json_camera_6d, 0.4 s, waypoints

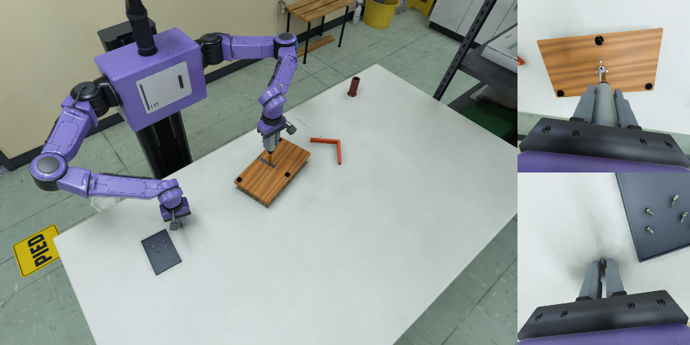R -291 188 1210, 0 61 79, -93 28 -22, 13. L 46 -108 1225, 0 61 79, -80 48 -37, 32. Base. Camera 1088, 0 -61 -79
{"right": {"position": [-0.291, 0.188, 1.210], "rotation": [0.357, 0.741, -0.569, -0.934, 0.282, -0.219], "gripper": 0.013}, "left": {"position": [0.046, -0.108, 1.225], "rotation": [0.605, 0.630, -0.487, -0.796, 0.480, -0.368], "gripper": 0.032}, "base": [0.000, 0.000, 0.000]}

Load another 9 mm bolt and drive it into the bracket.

{"right": {"position": [-0.291, 0.188, 1.210], "rotation": [0.356, 0.742, -0.569, -0.934, 0.281, -0.218], "gripper": 0.013}, "left": {"position": [0.046, -0.105, 1.228], "rotation": [0.605, 0.632, -0.484, -0.796, 0.478, -0.370], "gripper": 0.000}, "base": [0.000, 0.000, 0.000]}
